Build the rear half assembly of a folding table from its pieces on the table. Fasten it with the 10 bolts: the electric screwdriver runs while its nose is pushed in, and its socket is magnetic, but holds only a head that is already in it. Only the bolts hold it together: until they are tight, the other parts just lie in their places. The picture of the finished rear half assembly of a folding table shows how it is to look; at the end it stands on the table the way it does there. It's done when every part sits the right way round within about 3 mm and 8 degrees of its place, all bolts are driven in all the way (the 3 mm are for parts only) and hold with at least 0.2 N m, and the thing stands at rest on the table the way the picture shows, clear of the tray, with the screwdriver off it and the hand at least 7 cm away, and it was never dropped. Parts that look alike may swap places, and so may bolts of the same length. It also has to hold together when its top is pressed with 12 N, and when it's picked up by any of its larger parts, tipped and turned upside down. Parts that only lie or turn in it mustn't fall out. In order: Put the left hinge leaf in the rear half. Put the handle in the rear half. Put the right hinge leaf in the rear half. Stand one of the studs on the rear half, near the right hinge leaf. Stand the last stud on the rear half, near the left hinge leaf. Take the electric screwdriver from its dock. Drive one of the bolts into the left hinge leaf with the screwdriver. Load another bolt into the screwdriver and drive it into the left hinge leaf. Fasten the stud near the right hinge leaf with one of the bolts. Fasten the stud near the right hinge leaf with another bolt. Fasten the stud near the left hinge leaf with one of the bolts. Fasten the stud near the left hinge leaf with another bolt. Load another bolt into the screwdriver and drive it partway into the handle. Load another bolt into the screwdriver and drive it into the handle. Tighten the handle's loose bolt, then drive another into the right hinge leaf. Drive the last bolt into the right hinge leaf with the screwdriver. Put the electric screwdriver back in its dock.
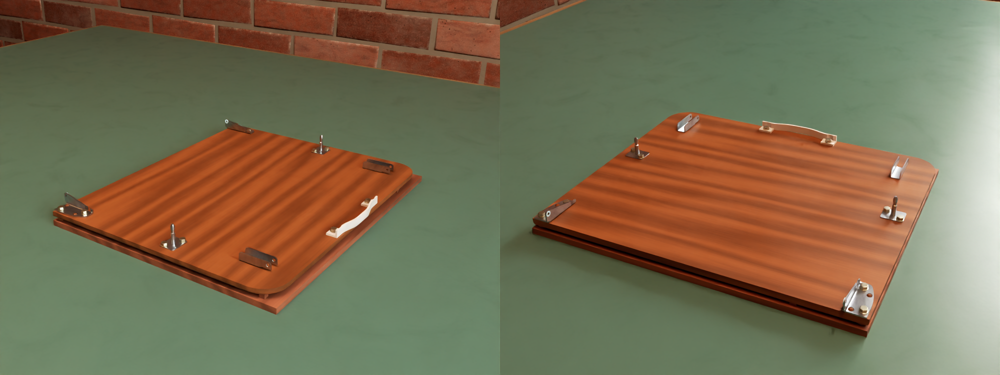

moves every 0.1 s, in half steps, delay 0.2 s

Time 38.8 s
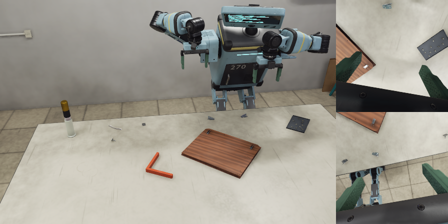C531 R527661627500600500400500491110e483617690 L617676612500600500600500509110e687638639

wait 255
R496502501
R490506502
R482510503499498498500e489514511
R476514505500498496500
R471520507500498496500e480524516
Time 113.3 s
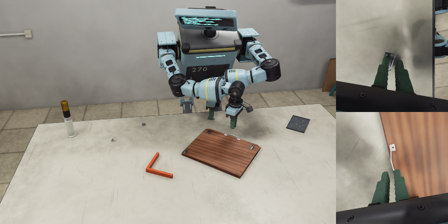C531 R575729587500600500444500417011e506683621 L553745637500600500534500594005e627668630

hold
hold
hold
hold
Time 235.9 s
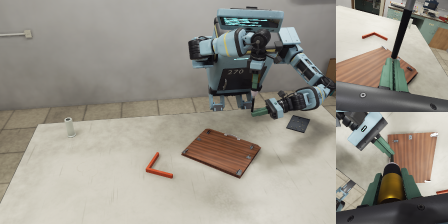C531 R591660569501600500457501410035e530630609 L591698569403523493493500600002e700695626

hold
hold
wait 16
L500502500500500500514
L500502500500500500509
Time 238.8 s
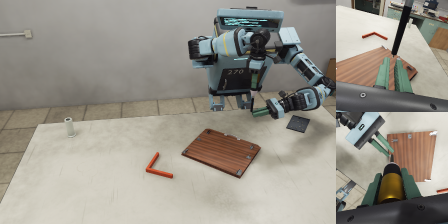C531 R589658568501600500457501410035e529629610 L595698569403524493493500600011e702695627

R416536494 L587526531494504468500
R409536492 L591538542492504458500
R408538490 L593546546492506452500
R408542488e429526521 L593550548493508449500
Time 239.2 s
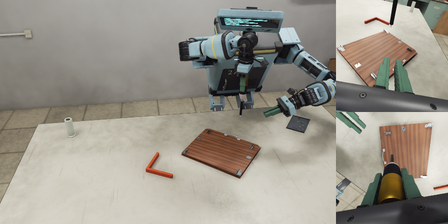C531 R573665567501600500457501410035e514634612 L613703575411544493495506600011e717687633

R408542488 L593548548493508449500
R410540494 L594546550495510448500
R411540496498500501500 L592544550498510449500
R409540492 L592544550498512449500e529462525
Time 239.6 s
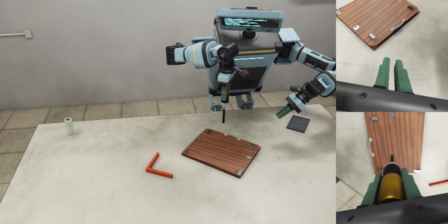C531 R550676564501600500457501410035e499640617 L636715587436577495505511599011e728677640

R410540489e451522529 L592542550498512449500
R412538489 L593538546498512449503
R410538489 L597536546500514449500
R410540488 L598534550501514448497
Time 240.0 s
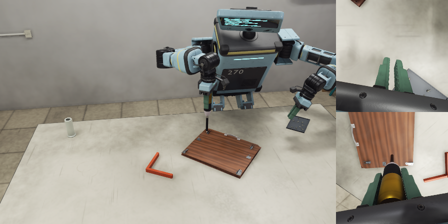C531 R533684562501600499457500410035e488646623 L653723596464593496516510598013e734671646

R418544487 L586542544502512454500
R431546488501502502500e477516519 L567552536502510465500
R457542493 L542554525502506478500
R484534498 L517544511
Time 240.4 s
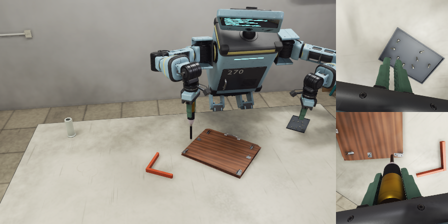C531 R514695560501600499456500410035e481652628 L673733606497600499527502596010e737669651

R498524501 L503528503501500497500
L500508500
hold
hold
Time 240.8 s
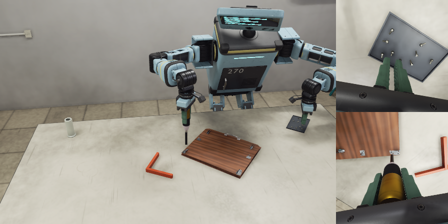C531 R513699559501600500456500410035e480653629 L674738607500600499527501596010e737671651

R501498502
hold
hold
hold
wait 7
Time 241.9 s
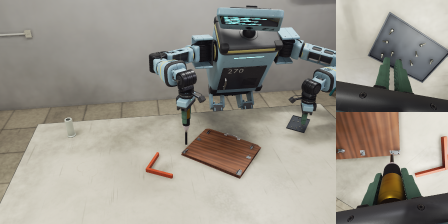C531 R513699560501600500456500410035e480653629 L674738607500600499527501596010e737671651

hold
hold
hold
hold
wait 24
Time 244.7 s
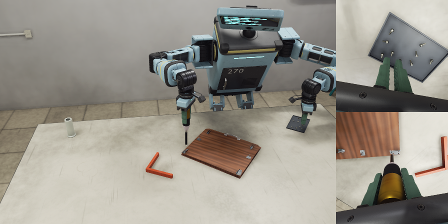C531 R513699560501600500456500410035e480653629 L674738607500600499527501596010e737671651

hold
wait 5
R502502499 L502506499500504500503
R506512498 L503518497502508499503
R507520495 L503524497502510499503
